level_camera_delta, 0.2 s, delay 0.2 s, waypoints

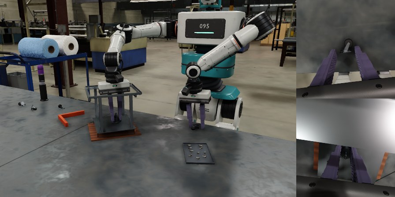R -141 402 1050, 4 100 1, -95 4 -30, 22. L 221 441 1062, 13 99 9, -89 8 44, 43. Base. Camera 459, 0 29 96, 100 0 0

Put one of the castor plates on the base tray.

R498500500500500499479 L500499500500501500460
